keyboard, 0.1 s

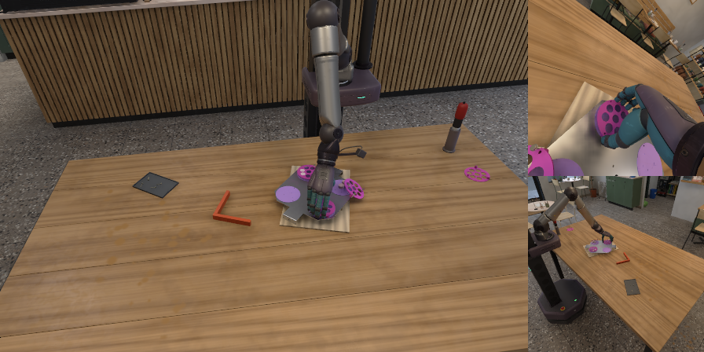R 161 834 874, -2 100 -2, -32 -3 -95, 74, tips 15 3 124, 21 91 125, 4 92 125, -12 88 122, -27 84 111. Base. Camera 877, -3 62 78, 100 4 0

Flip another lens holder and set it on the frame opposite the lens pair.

> thumb 0 -3 0 index 0 2 0 middle 0 2 0 ring 0 1 0
